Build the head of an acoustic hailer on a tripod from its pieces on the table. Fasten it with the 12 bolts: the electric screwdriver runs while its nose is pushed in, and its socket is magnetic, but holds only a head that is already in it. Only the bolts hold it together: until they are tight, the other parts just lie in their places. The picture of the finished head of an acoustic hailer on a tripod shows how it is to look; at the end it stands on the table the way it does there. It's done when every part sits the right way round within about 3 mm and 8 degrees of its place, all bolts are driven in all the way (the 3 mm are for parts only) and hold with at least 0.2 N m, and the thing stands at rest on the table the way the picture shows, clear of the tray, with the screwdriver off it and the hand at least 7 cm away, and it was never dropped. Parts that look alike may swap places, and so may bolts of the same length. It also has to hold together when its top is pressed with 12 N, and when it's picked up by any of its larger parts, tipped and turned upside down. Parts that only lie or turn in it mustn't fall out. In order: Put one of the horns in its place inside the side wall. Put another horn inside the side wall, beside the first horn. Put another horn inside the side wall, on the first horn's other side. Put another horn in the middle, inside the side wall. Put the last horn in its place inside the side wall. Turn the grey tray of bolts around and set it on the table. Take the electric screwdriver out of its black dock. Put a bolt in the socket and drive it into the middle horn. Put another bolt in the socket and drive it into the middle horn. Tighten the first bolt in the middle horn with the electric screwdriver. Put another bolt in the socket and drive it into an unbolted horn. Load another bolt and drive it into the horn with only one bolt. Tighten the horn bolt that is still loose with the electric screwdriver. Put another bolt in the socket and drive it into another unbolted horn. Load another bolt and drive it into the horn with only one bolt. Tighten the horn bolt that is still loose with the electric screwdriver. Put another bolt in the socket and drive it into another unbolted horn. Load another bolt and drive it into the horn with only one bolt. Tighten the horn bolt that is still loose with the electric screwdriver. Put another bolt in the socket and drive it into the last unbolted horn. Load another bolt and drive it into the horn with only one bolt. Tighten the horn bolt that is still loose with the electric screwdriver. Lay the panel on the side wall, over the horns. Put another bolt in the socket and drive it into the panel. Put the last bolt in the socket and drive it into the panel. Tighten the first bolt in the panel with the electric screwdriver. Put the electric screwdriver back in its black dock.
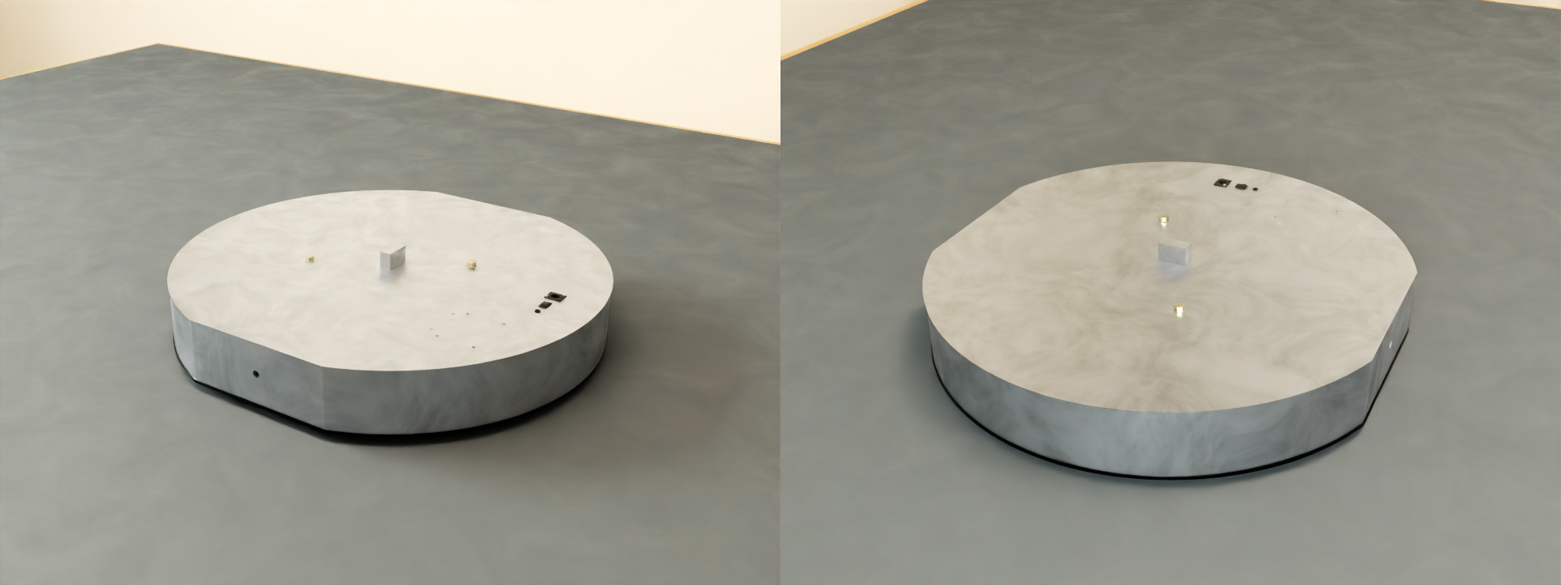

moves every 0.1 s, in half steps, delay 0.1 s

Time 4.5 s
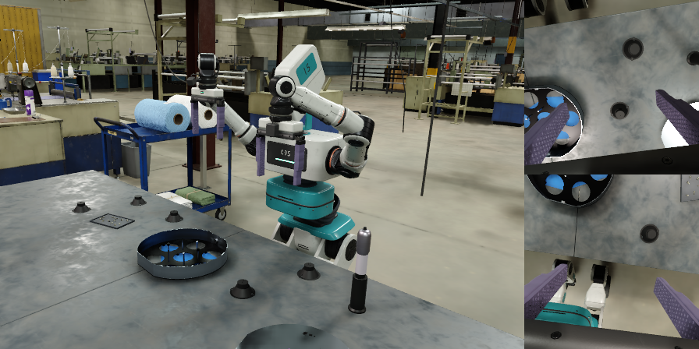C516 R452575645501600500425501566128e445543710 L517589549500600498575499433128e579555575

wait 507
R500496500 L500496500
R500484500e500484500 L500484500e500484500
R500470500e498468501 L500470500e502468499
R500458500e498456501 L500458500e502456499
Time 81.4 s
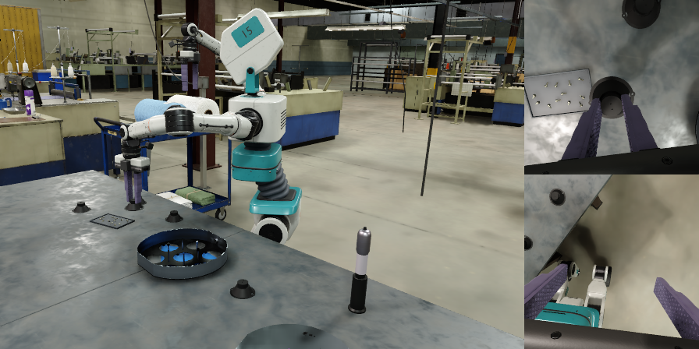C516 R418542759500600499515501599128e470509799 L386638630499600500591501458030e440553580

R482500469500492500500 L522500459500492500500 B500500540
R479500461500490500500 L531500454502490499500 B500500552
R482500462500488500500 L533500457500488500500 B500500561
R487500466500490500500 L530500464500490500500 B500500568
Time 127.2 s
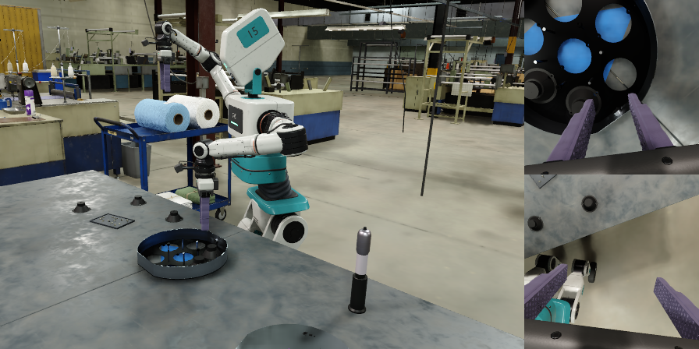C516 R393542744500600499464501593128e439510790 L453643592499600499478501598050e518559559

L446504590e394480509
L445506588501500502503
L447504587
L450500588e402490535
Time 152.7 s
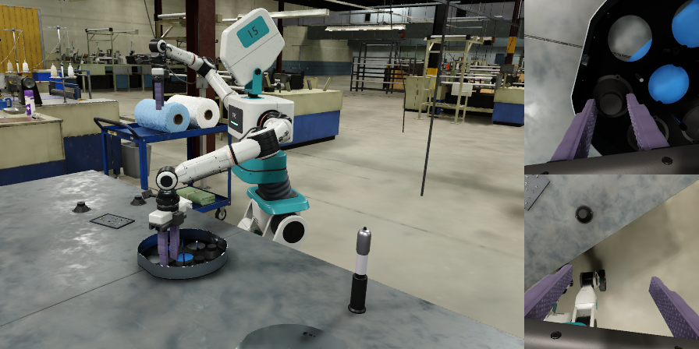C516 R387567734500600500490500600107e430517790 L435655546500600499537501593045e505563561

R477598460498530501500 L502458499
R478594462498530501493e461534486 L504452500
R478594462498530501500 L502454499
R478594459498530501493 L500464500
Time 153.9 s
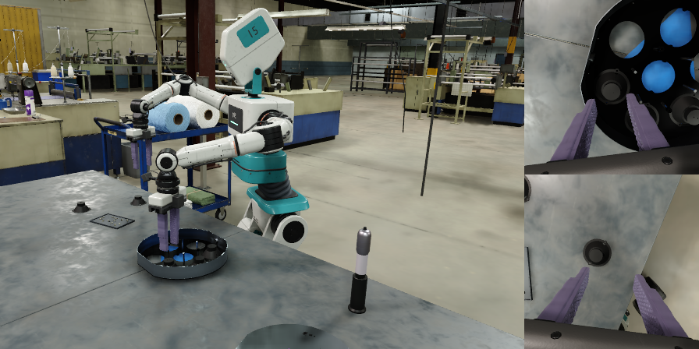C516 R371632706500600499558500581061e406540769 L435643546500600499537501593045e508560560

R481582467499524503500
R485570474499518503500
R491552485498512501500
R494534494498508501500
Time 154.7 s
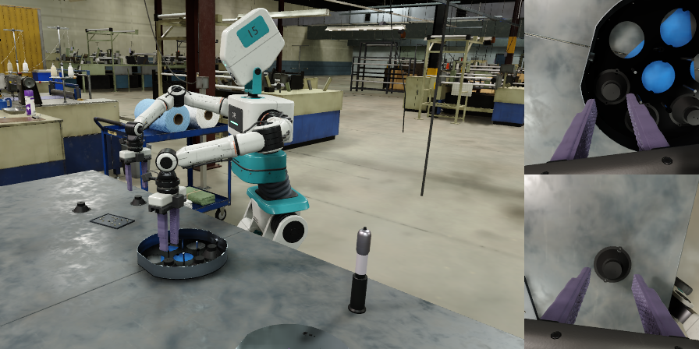C516 R368648701500600499569501573064e402550760 L435643546500600499537501593045e508560560

R500500500501500502496
hold
hold
R500500500499500498506
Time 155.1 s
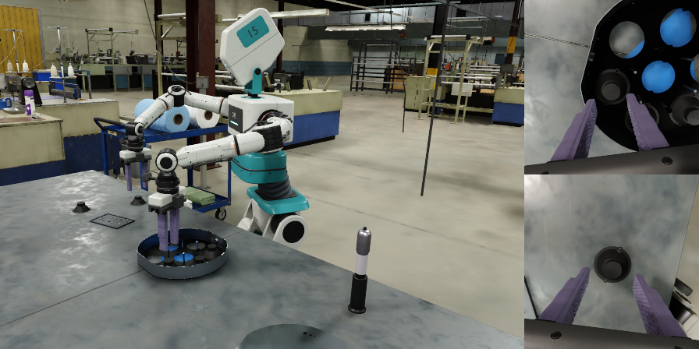C516 R368648701499600500569501573060e402549760 L435643546500600499537501593045e508560560

hold
R500500500500500500500
R500500500
hold
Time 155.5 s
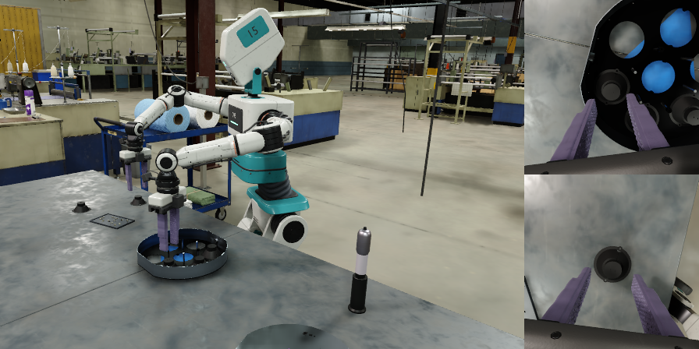C516 R368648701500600500568501573061e402550760 L435643546500600499537501593045e508560560

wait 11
R500502500
R501508502
R499518503
R498528501
R500534500
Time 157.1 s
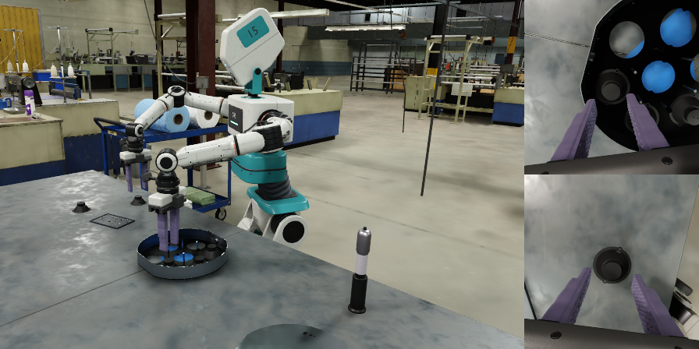C516 R368650701500600500569501573061e401552759 L435643546500600499537501593045e508560560

R500536500e497530502
R498532501
R498524501
R500514500
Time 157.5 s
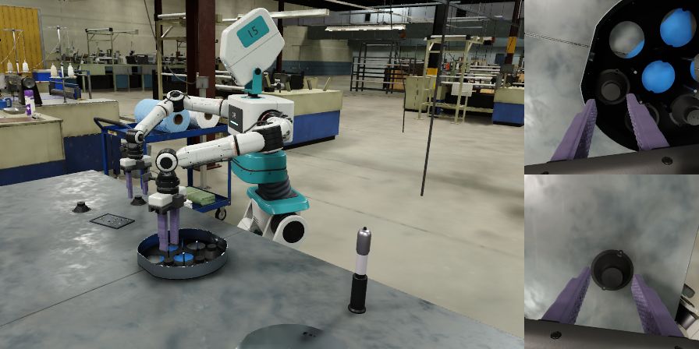C516 R368658701500600500569500573061e401557759 L435643546500600499537501593045e508560560

R500506500
hold
R500500500500500500462
hold
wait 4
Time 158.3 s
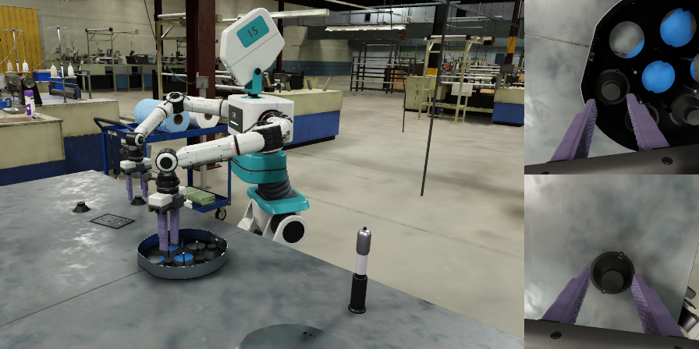C516 R368659701500600500568501573061e400557759 L435643546500600499537501593045e508560560

hold
hold
hold
hold
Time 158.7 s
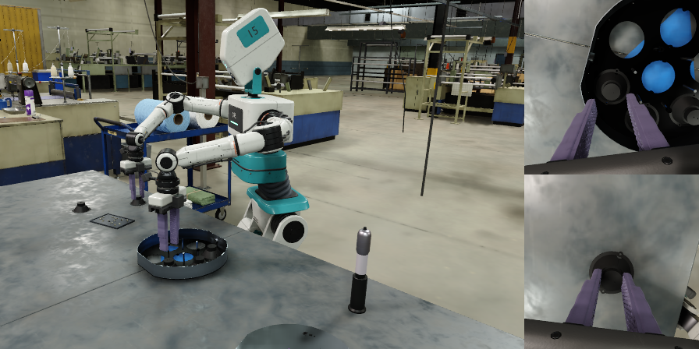C516 R368659701500600500568500573030e400557759 L435643546500600499537501593045e508560560

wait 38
R500498500
R500490500
R500478500
R500458500
R501440502
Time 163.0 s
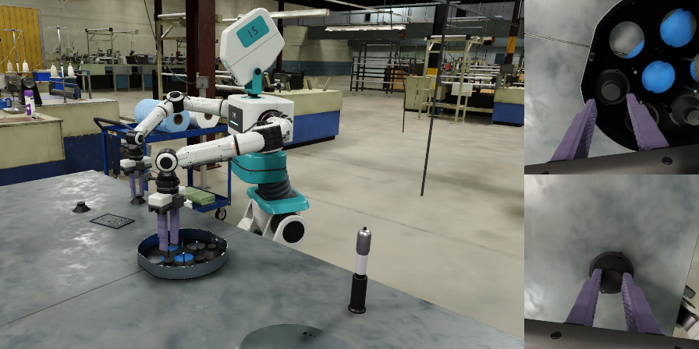C516 R368656701500600500568501573030e401555760 L435643546500600499537501593045e508560560

R501432502
R501436502
R500450500
R502468499
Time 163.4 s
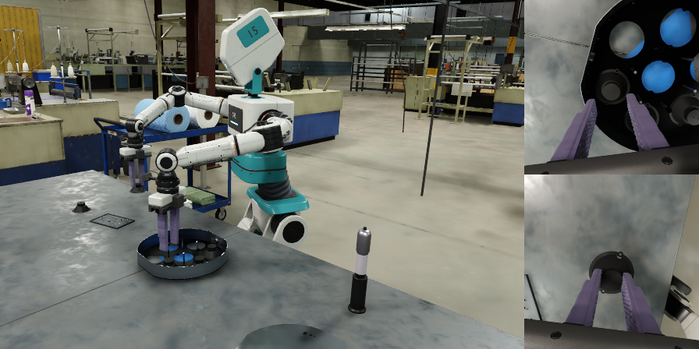C516 R368641701499600499569501573030e402548763 L435643546500600499537501593045e508560560

R500486500
R500496500
hold
hold
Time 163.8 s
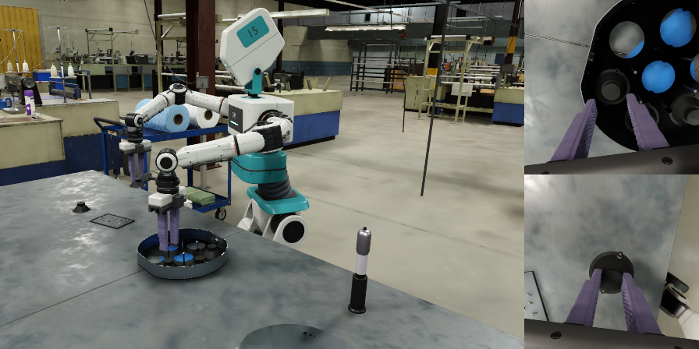C516 R368639701500600500569501573030e403547763 L435643546500600499537501593045e508560560

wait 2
R499500498 L502500499 B500500503
R499500491500498500500 L510500497500498500500 B500500511
R501500478500494500500 L526500489500496500500 B500500521
R502500464500492500500 L540502481500494500500 B500500532
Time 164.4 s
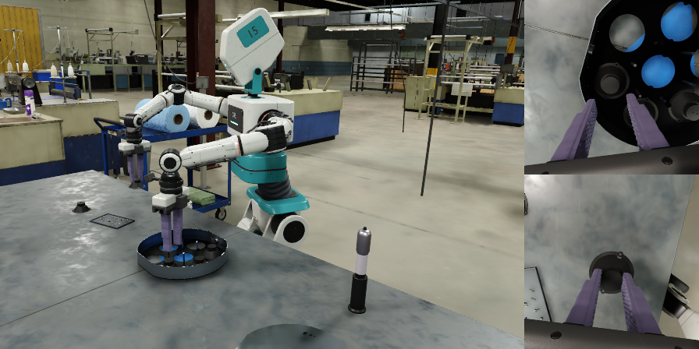C516 R368639692500600499563500578030e400548758 L446643541500600499531501595045e515560560

R502498457501492502500 L547502481500492500500 B500500542
R506498455501492502500 L548500483500490500500 B500500551
R508500458498492501500 L547500486500490500500 B500500558
R508500463498492501500e504500467 L545500490500492500500 B500500565
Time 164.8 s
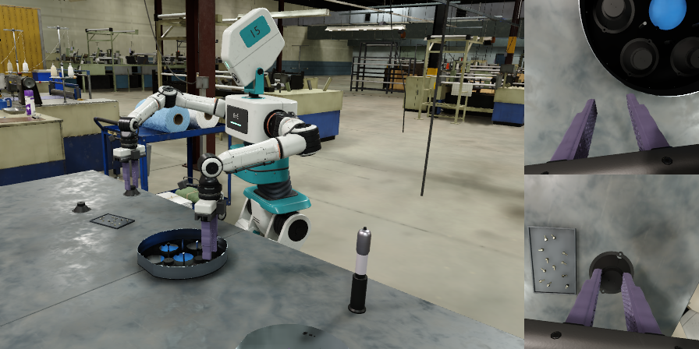C516 R373639664500600500547500588030e393549732 L477643532500600499512501599045e545561563

R508500470500494500500 L539500495500494500500 B500500570
R508498474500494500500 L533500497502494499500 B500500574
R508500479498496501500 L528500500 B500500577
R509500483498496501500 L520500502500498500500 B500500578
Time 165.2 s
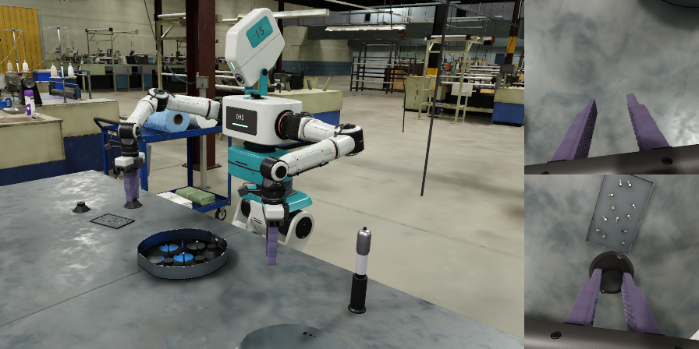C516 R386639629500600499522501598030e391549700 L523643529500600499485501599045e580562577

L513500502 B500500578
L504498500500498500500 B500500576
R498500504 L496498498500500500500 B500500572
R492500507500502500500 L488500495500502500500 B500500567
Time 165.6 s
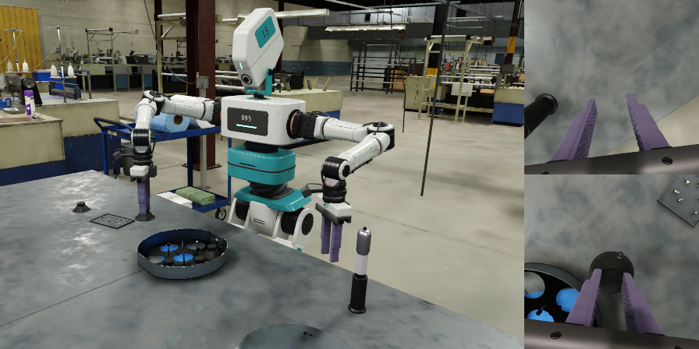C516 R407639601500600499497501600030e394550672 L563643537500600499462501592045e607562598

R488500512500504500500 L480500493500504500500 B500500562
R484500516499506498500 L473500490500504500500 B500500555
R479500519499506498500 L470500488500506500500 B500500546
R473498521500506500500 L462500483500506500500 B500500536
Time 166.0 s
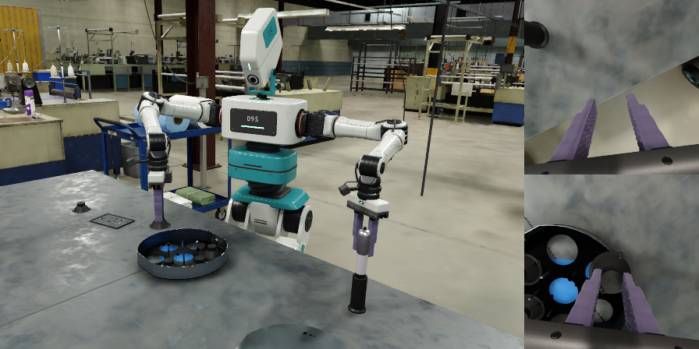C516 R421639588500600499484501599030e397549655 L585643546500600499450501586045e619562612

R468500524500508500500 L457500479502508499500 B500500526
R465500528500510500500 L454500478501508497500 B500500516
R466500529500510500500 L453500476499508498500
R467500527500508500500 L454498478500508500500
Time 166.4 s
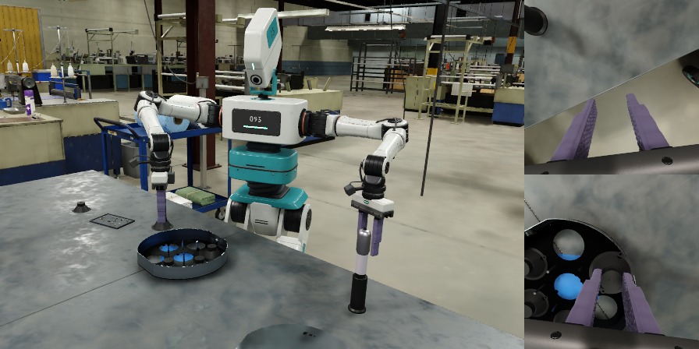C516 R420639589500600499485501599030e393548655 L583643545501600499450501587045e618561611

R475500520502506499500 L465498484500508500500e477490477
R486500511 L480500491
R496500505 L493502497
hold
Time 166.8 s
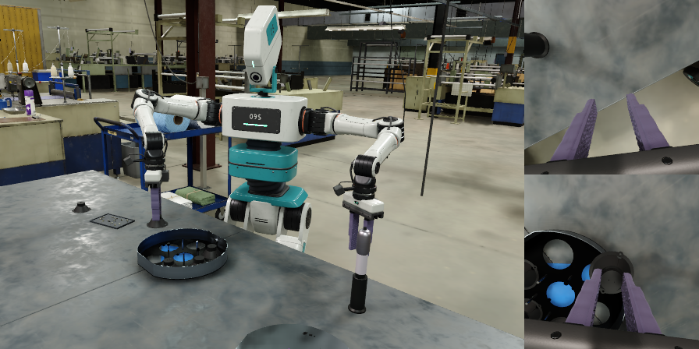C516 R416639592501600499488501599030e391547658 L578643543501600500453501588045e614560607

hold
L499498498
R498500501
hold
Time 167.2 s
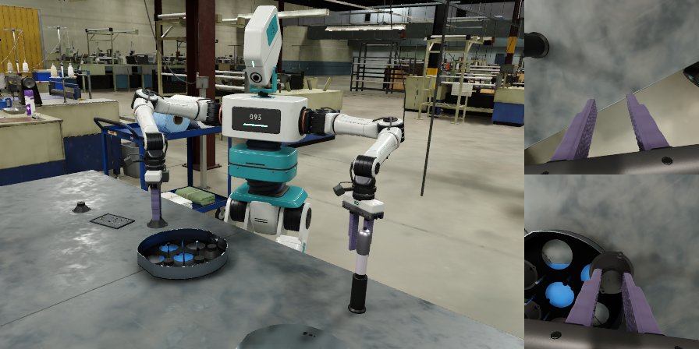C516 R416639592500600499488501599030e391547658 L578643543501600499453501588045e614560607

R500500500
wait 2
R503500498500502500500
R513500490500508500500
R523502480500516500500
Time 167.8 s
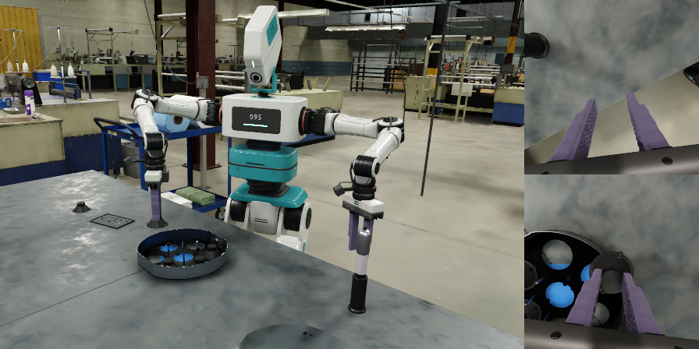C516 R416639592500600499490501599030e392547657 L578643543501600499453501588045e614560607

R538504466500528500500
R553506452500538500500
R566506442498546501500
R572508437498550501500
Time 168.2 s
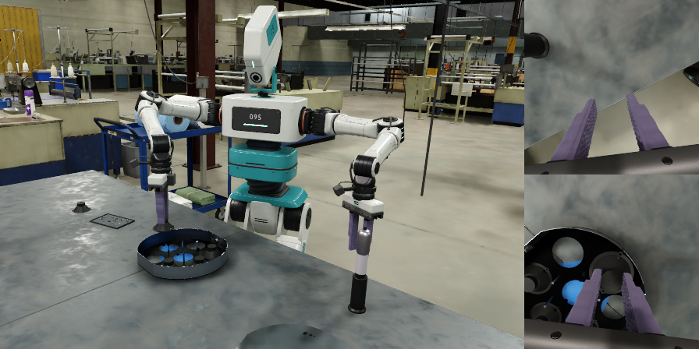C516 R428640581500600500518500598030e402549647 L578643543501600499453501588045e614560607

R568514439498548501500
R557522447497542499500
R542532461497530499500
R527542475497520499500
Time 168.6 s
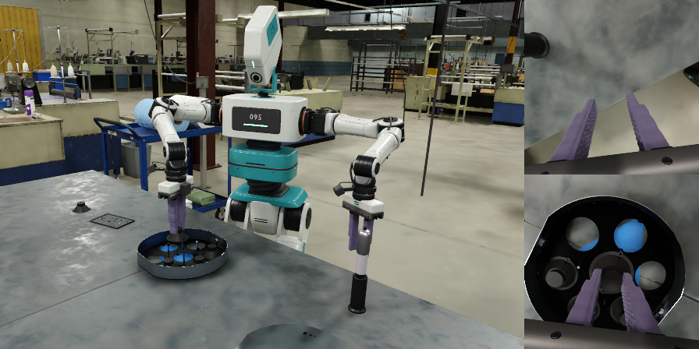C516 R440644570500600500546500589030e416555637 L578643543501600499453501588045e614560607

R513546487
R504542495500502500500
R499532498
R500520500
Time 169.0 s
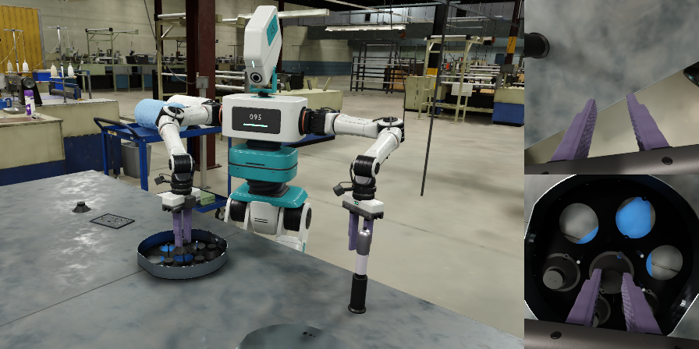C516 R443653568500600499551500586030e420561635 L578643543501600499453501588045e614560607

R500508500
hold
hold
hold
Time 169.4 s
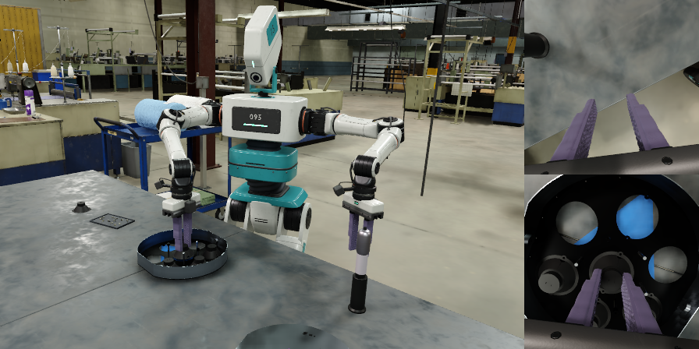C516 R443655568500600499551501586030e420562635 L578643543501600499453501588045e614560607

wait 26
R500502500
R499506503500502500500
R499508503
R498510501
R500508500
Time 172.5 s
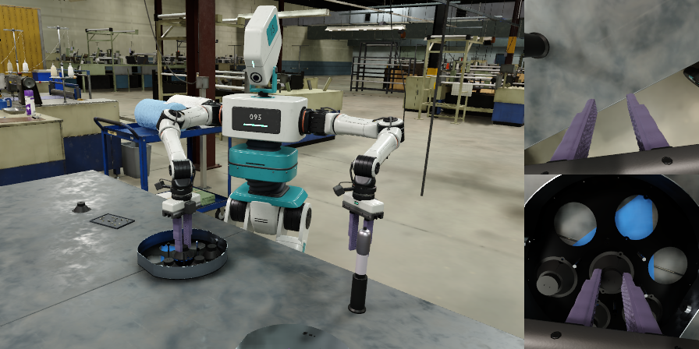C516 R443656568500600499552501585030e420563635 L578643543501600499453501588045e614560607

R502504499
hold
R500500500
hold
